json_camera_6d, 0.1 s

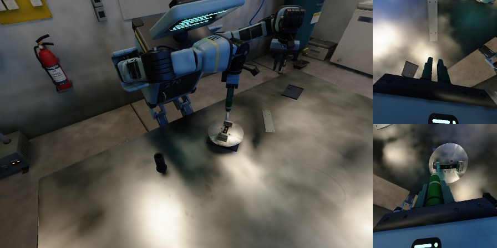R 197 -126 809, 5 74 68, -22 67 -71, 29. L 440 -274 864, 5 73 68, -90 -25 34, 13. Base. Camera 674, -5 -73 -68
{"right": {"position": [0.197, -0.126, 0.809], "rotation": [0.975, 0.112, -0.194, -0.218, 0.669, -0.711], "gripper": 0.029}, "left": {"position": [0.440, -0.274, 0.864], "rotation": [-0.422, 0.630, -0.652, -0.905, -0.251, 0.344], "gripper": 0.013}, "base": [0.000, 0.000, 0.000]}

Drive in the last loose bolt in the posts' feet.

{"right": {"position": [0.197, -0.122, 0.811], "rotation": [0.975, 0.114, -0.193, -0.219, 0.670, -0.710], "gripper": 0.000}, "left": {"position": [0.440, -0.273, 0.863], "rotation": [-0.422, 0.630, -0.652, -0.905, -0.251, 0.344], "gripper": 0.013}, "base": [0.000, 0.000, 0.000]}
